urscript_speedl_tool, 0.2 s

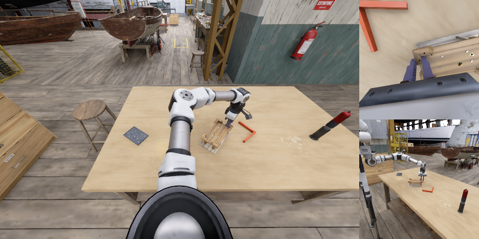R 319 583 520, 0 100 0, -65 0 -76, 16. Base. Head 0 46. Camera 674, 0 72 69, 100 0 0

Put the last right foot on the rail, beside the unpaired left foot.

speedl(in_tool([0.001, 0.001, 0.009, 0.00, 0.00, 0.00]), a=5)
rq_move(237)
set_base([0.000, 0.000, 0.00])
set_head([0.00, 0.00])
